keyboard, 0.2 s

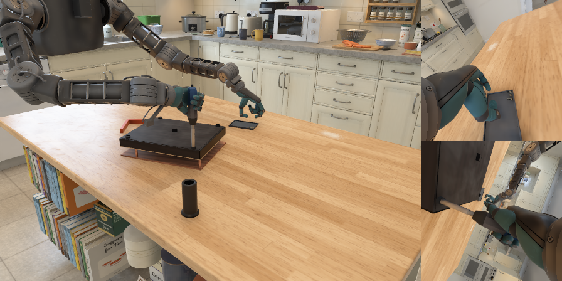R -6 320 1030, 95 32 -2, 1 4 100, 0, tips 65 96 78, 21 33 76, 5 29 62, -11 31 64. L 174 488 1431, -1 99 -14, -100 0 7, 16, tips 17 -25 106, 17 -68 108, 7 -44 74, -10 -40 66. Base. Camera 521, 0 38 92, 100 1 0

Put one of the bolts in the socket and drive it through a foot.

R> a2 f1 s4
